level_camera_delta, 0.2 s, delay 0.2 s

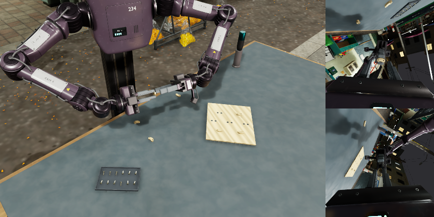R -48 617 840, 90 2 43, -20 -86 47, 13. L -13 614 861, -90 2 -43, 36 -48 -80, 44. Base. Camera 772, 0 64 77, 100 1 0

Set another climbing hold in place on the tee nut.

R501499501502500499497 L497499500498500501500 B500500500
